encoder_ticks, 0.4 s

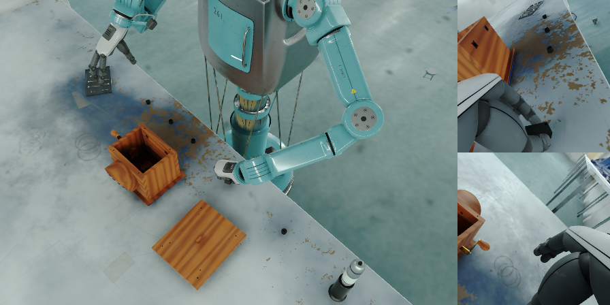R joints 41 20 -32 129 17 -115 42, 450 -144 262, 0 0 -100, 100 0 0, 96, tips 15 -12 123, 21 106 124, 4 106 125. L joints 29 60 -56 96 96 -46 -51, 358 255 24, -17 -8 -98, -41 91 0, 5, tips 15 -33 123, 16 -61 124, 7 -45 63. Torso joints 344. Base. Camera 803 726 1042, -41 -43 -80, -74 68 1
2509,2273,1684,3515,2245,735,2521,96,15,-12,123,21,106,124,4,106,125,2379,2729,1414,3143,3139,1519,1464,5,15,-33,123,16,-61,124,7,-45,63,344,0,0,2048

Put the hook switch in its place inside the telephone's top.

2509,2274,1684,3514,2245,735,2521,96,15,-12,123,21,106,124,4,106,125,2426,2645,1429,2953,3283,1345,1428,0,16,-41,121,17,-54,122,7,-45,63,344,0,0,2048
